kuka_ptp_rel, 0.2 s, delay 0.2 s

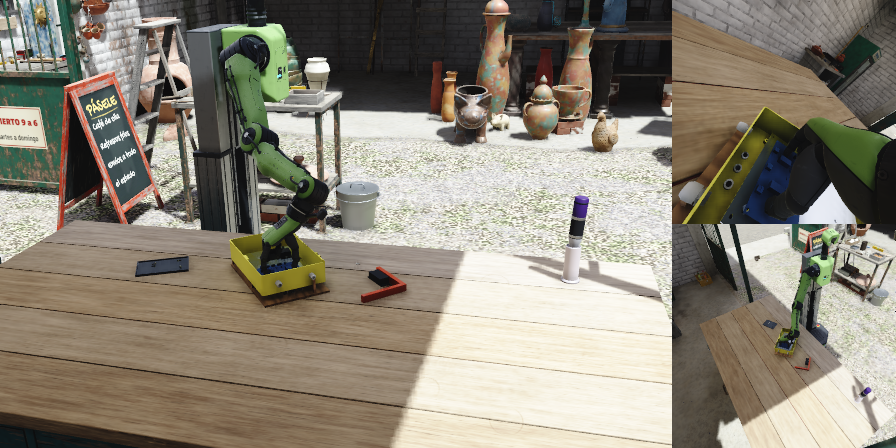R joints 31 41 38 -93 110, 383 -625 818, -1 2 -100, -76 -65 0, 43, tips 15 7 124, 15 86 126, 6 43 74, -10 40 66. Torso joints 752. Base. Camera 1126 -2126 1590, -33 87 -37, 94 35 -3

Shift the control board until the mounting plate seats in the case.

GRIP(31.5)
SET_thumb({thumb_x -0.1, thumb_y 1.5, thumb_z 0.2})
SET_index({index_x 0.0, index_y -4.7, index_z 0.0})
